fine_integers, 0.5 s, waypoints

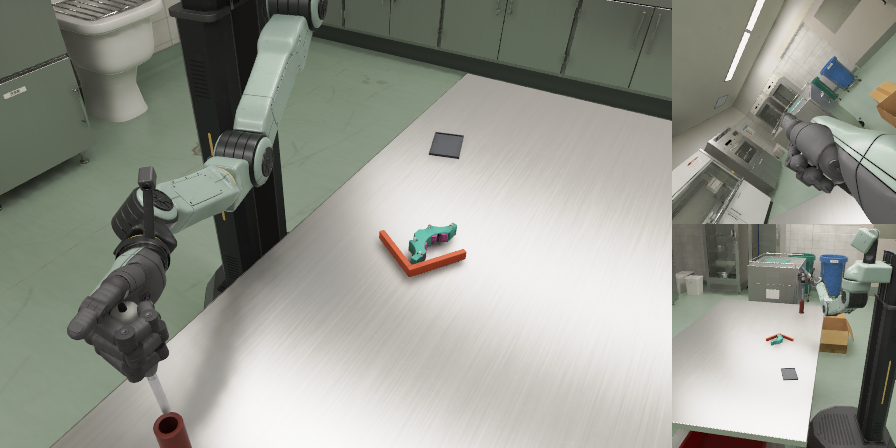R 383 -863 1084, 96 -27 1, -27 -96 0, 0, tips 67 119 93, 29 48 84, 7 44 82, -15 46 86. Base. Camera 694 -1130 1542, -33 71 -63, 91 41 -1
38296,-86259,108371,20673,-2775,20854,0,6691,11931,9305,2859,4769,8369,651,4365,8216,-1533,4644,8613,0,0,0

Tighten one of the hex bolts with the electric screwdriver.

38311,-86202,108462,20669,-2716,20900,0,6677,11918,9319,2860,4929,8039,651,4485,7746,-1534,4667,8240,1,2,-3
